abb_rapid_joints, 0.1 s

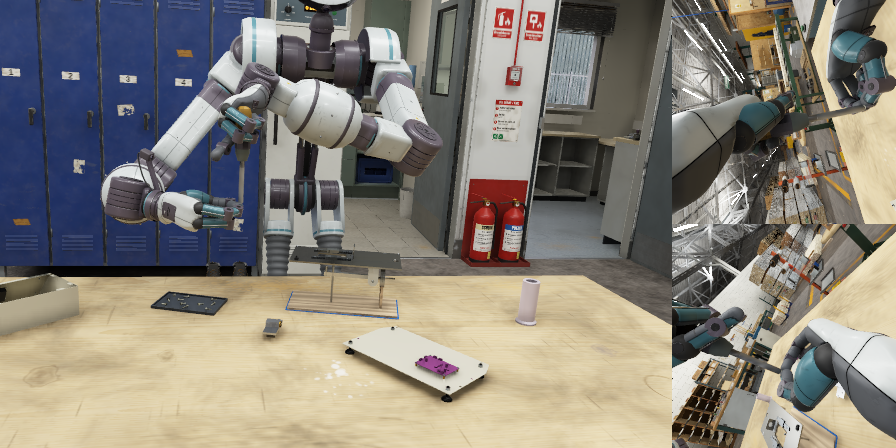R joints 39 36 -10 81 117 -61 19, 741 -254 252, -15 99 -2, 98 15 -15, 0, tips 24 50 133, 28 65 135, 9 54 86. L joints 81 2 -69 94 -7 -82 -4, 792 -218 398, 78 47 -41, -55 83 -10, 0, tips 84 -118 98, 31 -49 97, 7 -46 74. Torso joints 518. Base. Camera 1966 -312 532, -95 20 -24, 19 98 6
T_ROB_R: MoveAbsJ [38.8,36.4,-10.3,80.9,116.5,-60.8,18.6], vmax, fine, tool0;
T_ROB_R: g_MoveTo 0.0;
T_ROB_R: Set_thumb [24.0,50.3,132.9];
T_ROB_R: Set_index [28.3,65.4,135.4];
T_ROB_R: Set_middle [8.7,54.2,85.6];
T_ROB_L: MoveAbsJ [80.5,1.8,-69.0,94.3,-7.1,-82.0,-3.5], vmax, fine, tool0;
T_ROB_L: g_MoveTo 0.0;
T_ROB_L: Set_thumb [83.9,-118.2,97.8];
T_ROB_L: Set_index [31.3,-49.0,96.6];
T_ROB_L: Set_middle [7.2,-45.8,74.2];
Set_torso [518.2];
Set_base [0.0,0.0,0.0];

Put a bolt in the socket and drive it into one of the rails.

T_ROB_R: MoveAbsJ [38.8,36.5,-10.3,81.0,116.5,-60.7,18.7], vmax, fine, tool0;
T_ROB_R: Set_thumb [24.5,53.1,131.5];
T_ROB_R: Set_index [27.9,62.8,133.7];
T_ROB_R: Set_middle [8.8,54.7,85.2];
T_ROB_L: MoveAbsJ [80.5,1.8,-68.9,94.3,-7.1,-82.1,-3.5], vmax, fine, tool0;
T_ROB_L: Set_thumb [83.5,-118.0,98.4];
T_ROB_L: Set_index [31.0,-49.8,91.2];
T_ROB_L: Set_middle [6.8,-49.0,69.6];
Set_base [0.1,0.0,0.0];
